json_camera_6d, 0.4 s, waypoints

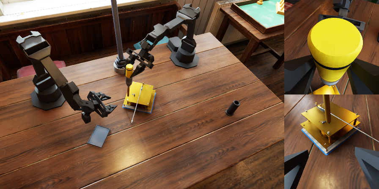R -154 41 1060, 61 -3 79, 61 65 -45, 59. L -62 -99 996, -55 82 11, -75 -55 37, 33. Camera 1001, 7 -62 -78
{"right": {"position": [-0.154, 0.041, 1.060], "rotation": [0.501, -0.762, -0.410, 0.615, 0.647, -0.451], "gripper": 0.059}, "left": {"position": [-0.062, -0.099, 0.996], "rotation": [-0.365, -0.119, -0.924, -0.748, -0.554, 0.367], "gripper": 0.033}}

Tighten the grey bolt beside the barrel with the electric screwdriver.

{"right": {"position": [-0.154, 0.041, 1.059], "rotation": [0.494, -0.769, -0.405, 0.626, 0.638, -0.449], "gripper": 0.059}, "left": {"position": [-0.064, -0.094, 1.000], "rotation": [-0.365, -0.119, -0.924, -0.748, -0.554, 0.367], "gripper": 0.024}}
